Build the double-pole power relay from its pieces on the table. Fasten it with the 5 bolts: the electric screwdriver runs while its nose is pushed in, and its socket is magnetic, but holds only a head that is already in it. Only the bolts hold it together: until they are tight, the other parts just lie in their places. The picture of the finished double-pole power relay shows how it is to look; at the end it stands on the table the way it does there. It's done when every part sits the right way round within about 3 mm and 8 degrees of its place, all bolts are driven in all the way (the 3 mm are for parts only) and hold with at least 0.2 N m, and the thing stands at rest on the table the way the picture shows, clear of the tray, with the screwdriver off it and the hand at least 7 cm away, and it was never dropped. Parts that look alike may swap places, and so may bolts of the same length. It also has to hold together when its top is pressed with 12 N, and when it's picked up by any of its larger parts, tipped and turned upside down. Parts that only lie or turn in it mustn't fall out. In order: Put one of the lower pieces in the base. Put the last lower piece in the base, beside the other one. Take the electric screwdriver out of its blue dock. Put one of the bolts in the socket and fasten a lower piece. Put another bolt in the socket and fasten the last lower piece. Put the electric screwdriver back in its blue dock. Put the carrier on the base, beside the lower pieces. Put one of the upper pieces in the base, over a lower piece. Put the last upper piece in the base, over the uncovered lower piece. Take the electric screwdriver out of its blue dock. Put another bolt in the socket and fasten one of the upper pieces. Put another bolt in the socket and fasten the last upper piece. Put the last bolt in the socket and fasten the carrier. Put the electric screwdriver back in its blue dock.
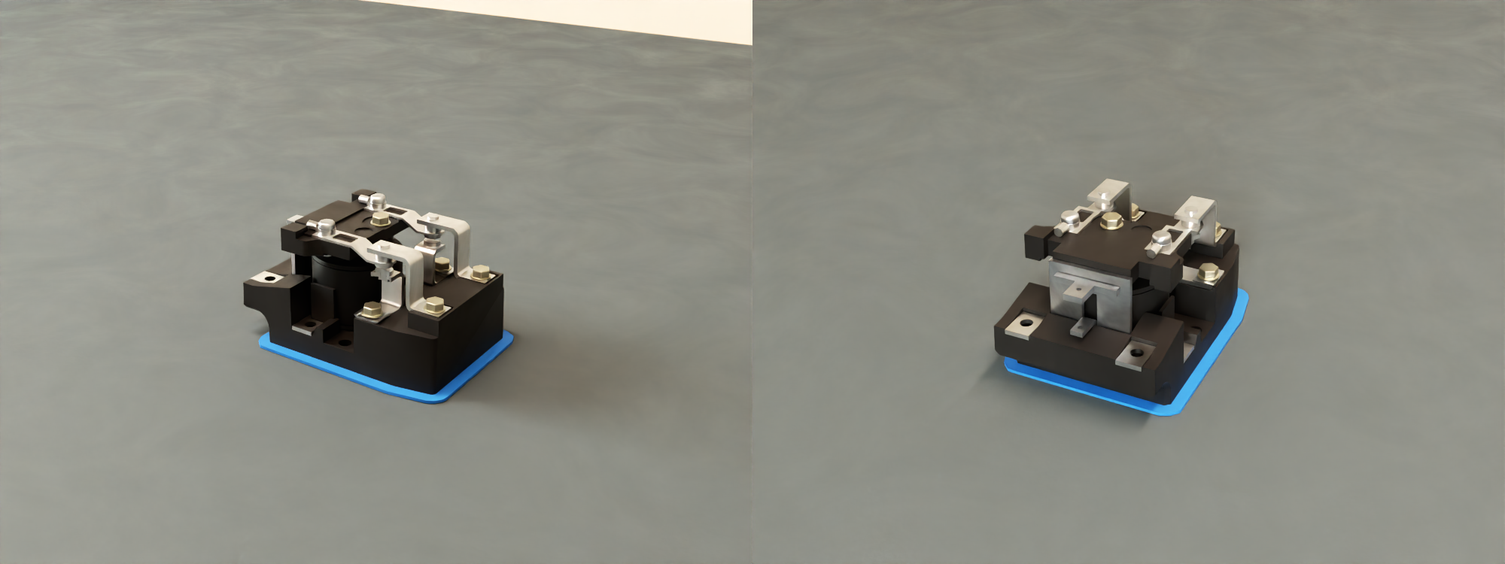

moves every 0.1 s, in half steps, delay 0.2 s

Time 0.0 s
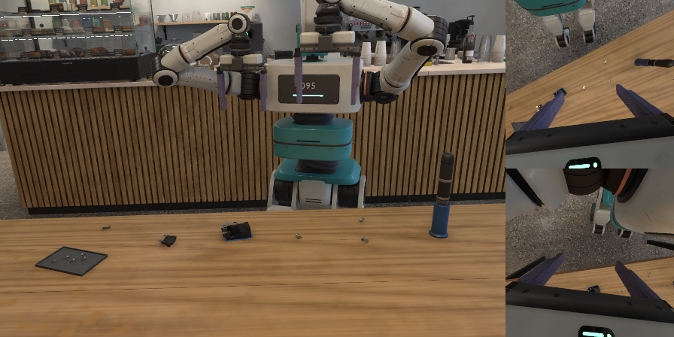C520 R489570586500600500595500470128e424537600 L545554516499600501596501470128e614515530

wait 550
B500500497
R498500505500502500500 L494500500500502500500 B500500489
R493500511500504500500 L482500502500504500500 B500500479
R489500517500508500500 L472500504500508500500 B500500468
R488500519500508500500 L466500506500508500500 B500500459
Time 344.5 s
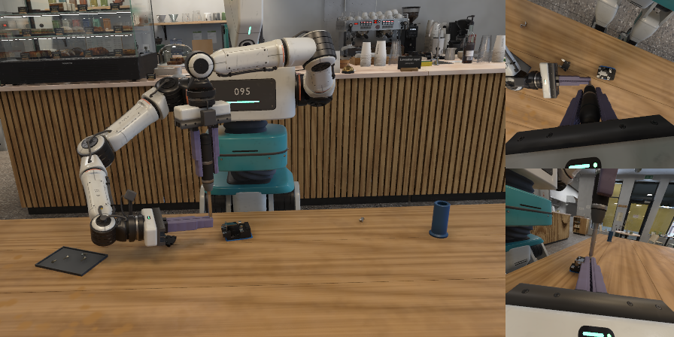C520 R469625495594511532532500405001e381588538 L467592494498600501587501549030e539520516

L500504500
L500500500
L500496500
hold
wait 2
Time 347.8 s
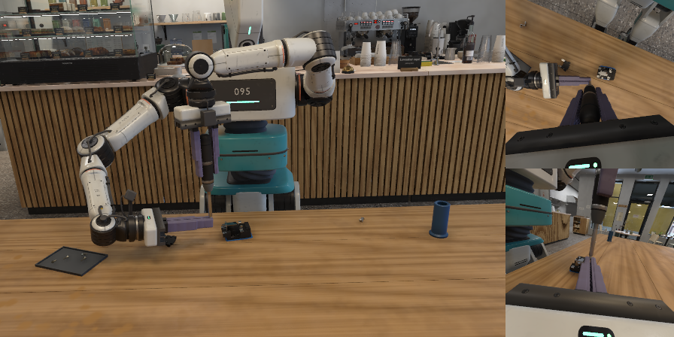C520 R469625495594511532532500405001e381588538 L467592494498600501587501549030e539521516

hold
hold
hold
hold
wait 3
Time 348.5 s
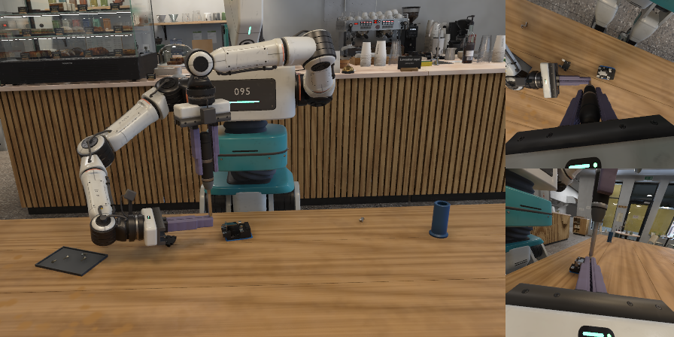C520 R469625495594510532532500405001e381588538 L467591494499600501587501549030e539520517

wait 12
L500496500
L502488499
L503482497
L504478494
L504484494
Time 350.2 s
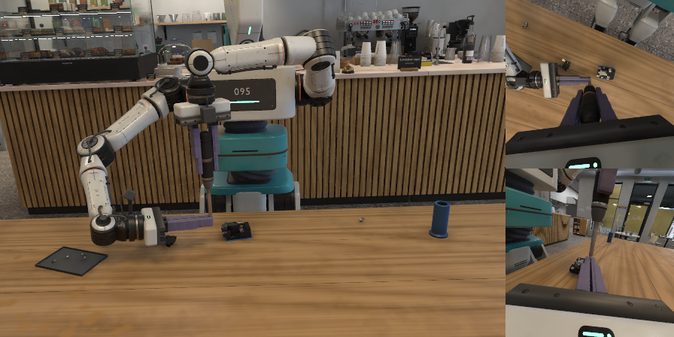C520 R469624495594509532532500405001e381588538 L468590493499600501587501549030e539520517

L501492497
hold
hold
hold
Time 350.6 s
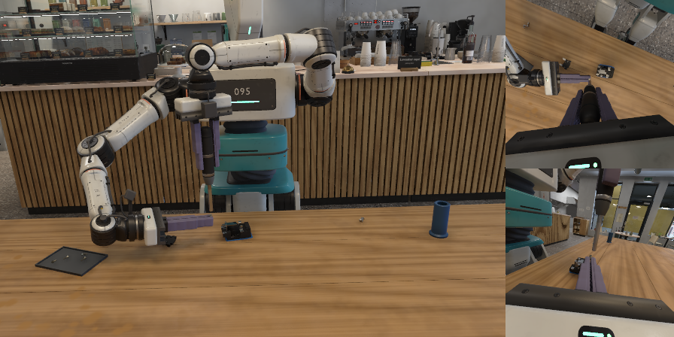C520 R469624495594509532532500405001e381588538 L468587492498600501587501549030e540519517

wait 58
L498502501
L497508503
L497512503
L497510503
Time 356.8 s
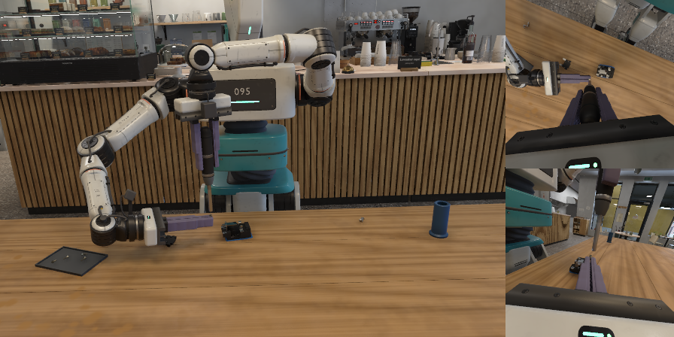C520 R469624495594510532532500405001e381588538 L468588493498600501587501549030e539519517

L499508503
L501506502
hold
L500500500
